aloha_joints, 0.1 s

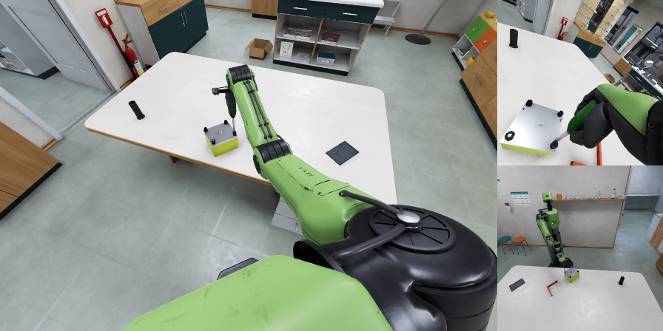R joints 51 4 60 -74 6, 735 -200 997, 0 2 -100, 99 -14 0, 28, tips 15 24 124, 24 66 125, 6 67 126, -10 43 56. Torso joints 762. Base. Head -22 56. Camera 117 -27 1505, 52 -21 -83, -38 -93 0
[0.897, 0.068, 1.045, -1.298, 0.105, 0.29, 0.015, 0.024, 0.124, 0.024, 0.066, 0.125, 0.006, 0.067, 0.126, -0.010, 0.043, 0.056, 0.762, 0.000, 0.000, 0.000, -0.385, 0.977]

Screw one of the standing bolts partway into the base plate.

[0.895, 0.066, 1.048, -1.298, 0.105, 0.13, 0.019, 0.056, 0.113, 0.021, 0.050, 0.120, 0.005, 0.051, 0.120, -0.010, 0.043, 0.056, 0.762, 0.000, 0.000, 0.000, -0.385, 0.975]
